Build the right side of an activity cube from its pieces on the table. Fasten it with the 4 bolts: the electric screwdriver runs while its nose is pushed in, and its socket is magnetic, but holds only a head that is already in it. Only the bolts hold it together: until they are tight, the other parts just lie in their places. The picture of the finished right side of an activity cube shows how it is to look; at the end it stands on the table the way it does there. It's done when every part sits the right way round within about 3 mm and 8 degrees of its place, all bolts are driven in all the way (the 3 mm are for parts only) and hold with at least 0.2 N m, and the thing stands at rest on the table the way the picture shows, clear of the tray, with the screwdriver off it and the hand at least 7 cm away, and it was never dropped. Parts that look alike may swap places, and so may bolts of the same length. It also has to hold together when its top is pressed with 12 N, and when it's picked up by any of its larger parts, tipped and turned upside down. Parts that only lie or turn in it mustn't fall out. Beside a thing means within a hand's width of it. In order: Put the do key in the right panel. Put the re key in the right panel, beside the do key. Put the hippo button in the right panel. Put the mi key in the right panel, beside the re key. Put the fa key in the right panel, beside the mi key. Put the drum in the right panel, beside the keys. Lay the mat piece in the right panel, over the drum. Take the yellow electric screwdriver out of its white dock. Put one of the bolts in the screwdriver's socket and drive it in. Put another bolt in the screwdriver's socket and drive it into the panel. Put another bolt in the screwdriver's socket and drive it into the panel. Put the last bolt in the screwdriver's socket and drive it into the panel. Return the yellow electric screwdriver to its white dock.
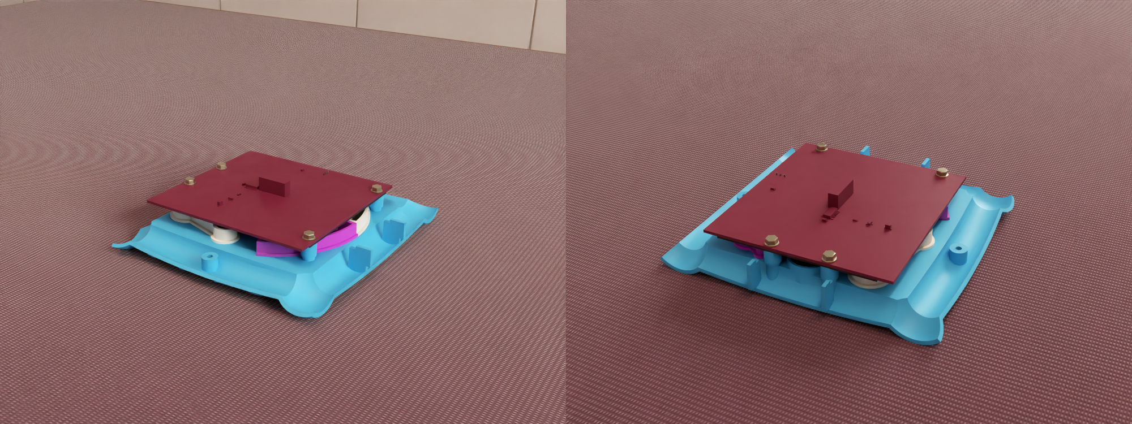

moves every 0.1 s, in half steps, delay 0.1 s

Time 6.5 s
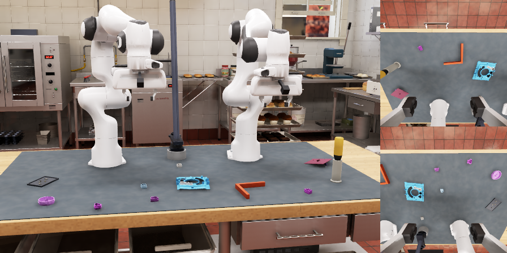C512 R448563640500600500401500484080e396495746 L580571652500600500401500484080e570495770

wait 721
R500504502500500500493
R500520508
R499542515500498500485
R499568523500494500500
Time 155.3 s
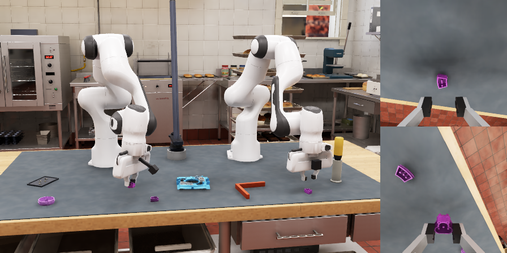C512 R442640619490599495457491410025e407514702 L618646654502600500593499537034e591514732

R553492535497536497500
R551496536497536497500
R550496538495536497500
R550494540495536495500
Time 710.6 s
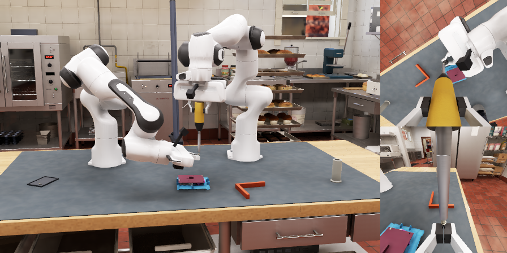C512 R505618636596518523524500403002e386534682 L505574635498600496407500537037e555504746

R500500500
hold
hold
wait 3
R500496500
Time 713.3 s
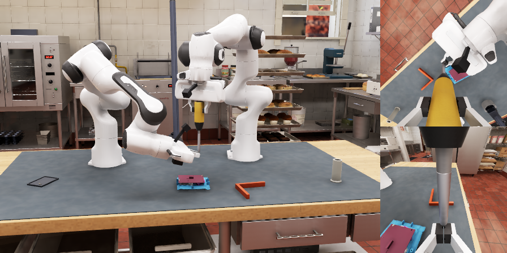C512 R505615636594526523524500403002e388529686 L504574636497600496415499552037e556504746

L500500502500512500500
L500500502500510498500
hold
L502500500502500500500
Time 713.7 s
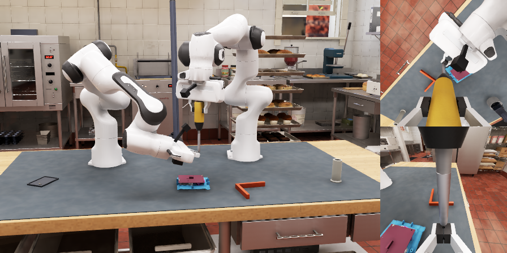C512 R505615636594526523524500403001e388529686 L504574636497600496419500559037e556504746

hold
L500500500
hold
hold
hold
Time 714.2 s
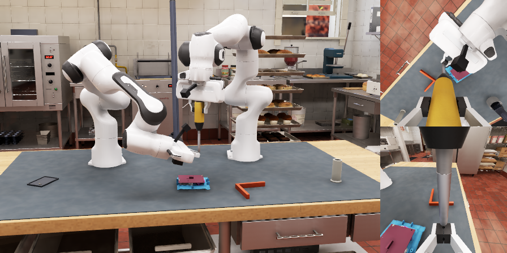C512 R505615636594526523524500403001e388529686 L505574636496600496419499558037e556504746

hold
hold
hold
hold
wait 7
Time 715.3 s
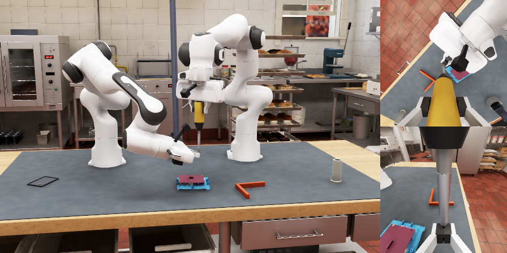C512 R505615636594526523524500403001e388529686 L505574636496600496419499558037e556504746

hold
hold
hold
hold
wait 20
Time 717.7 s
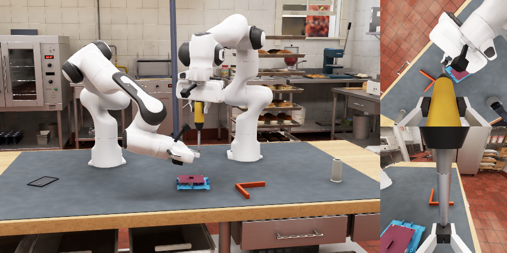C512 R505615636594526523524500403001e388529686 L505574636496600496419499558037e556504746

hold
hold
hold
hold
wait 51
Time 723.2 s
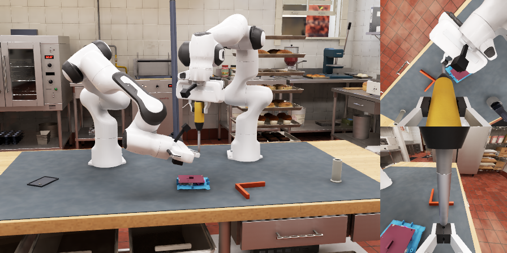C512 R505615636594526523524500403001e388529686 L505574636496600496419499558037e556504746

hold
hold
hold
hold
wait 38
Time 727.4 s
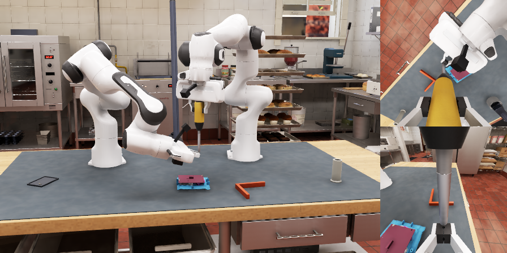C512 R505615636594526523524500403001e388529686 L505574636497600496419499558037e556504746

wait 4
R500500500500500500514
R500500500500500500508
hold
hold
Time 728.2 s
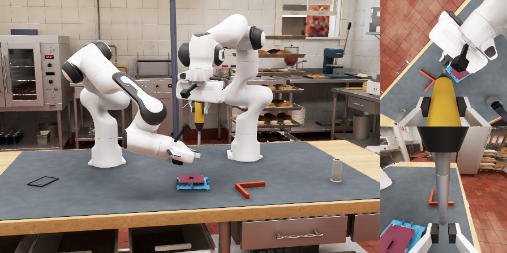C512 R505615636594526523524500403009e388529686 L505574636497600497419499558037e556504745

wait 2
L500498500
R487506497
R472514494
R457526501499502504500
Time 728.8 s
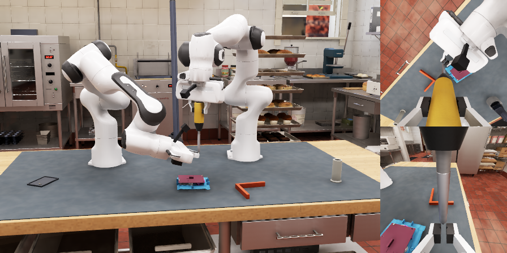C512 R503616636594527523524500403008e388529686 L504574636497600497419499558037e556504745

R457534520498502511500 L500496500
R471536545498506519500 L501500514500502500500
R491538568496510528500 L506508534500504500500
R501542584495510532503 L508520554498514500500
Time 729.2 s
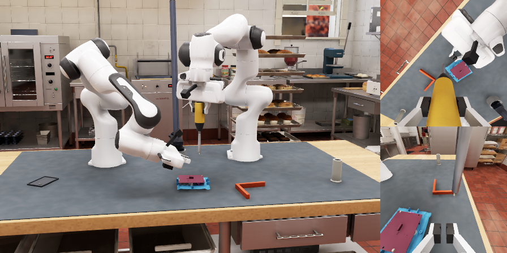C512 R496623642591536519520501402008e386526688 L505575638497600497419499559037e556503746

R497550587493510534493 L512536569500524500500
R490558580493512534500 L511550577500530500500
R488564574493512534500 L514558579500532500500
R489572560495512532500 L514568573500534500500
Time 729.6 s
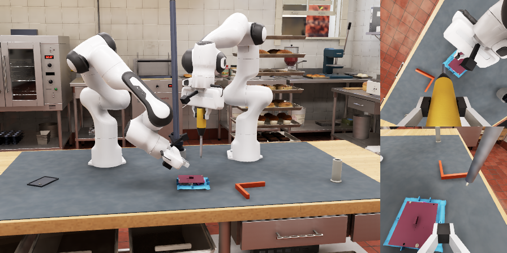C512 R494634659581557509511500401000e391520693 L507584652496600497432500573037e559499757

R497574548496510528500 L513576565502534500500
R505564530499506521500 L510582553502532500500
R514544515499502513500 L505578542500530500500
R512528506 L504566526500520500500
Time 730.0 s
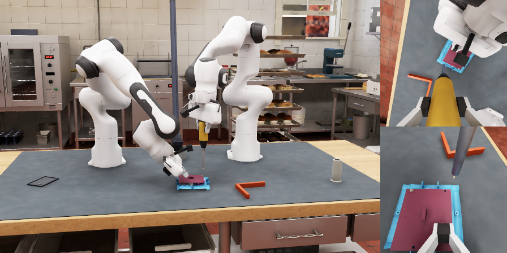C512 R494648667571571502504498400000e401525689 L510601665495600498452500588037e560497762

R507514503 L502548510500510500500
R502506500 L500526502
R502504500 L500510500
hold
